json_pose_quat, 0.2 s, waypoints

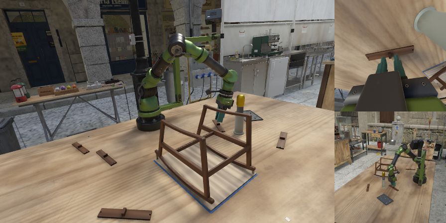R 250 289 43, -10 -22 -97, 89 -46 1, 22. Camera 871 -317 416, -84 41 -35, 47 88 -9
{"arm": {"position": [0.250, 0.289, 0.043], "rotation": [0.066, 0.849, 0.515, -0.101], "gripper": 0.022}}

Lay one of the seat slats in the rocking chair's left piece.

{"arm": {"position": [0.250, 0.289, 0.040], "rotation": [0.066, 0.849, 0.514, -0.102]}}
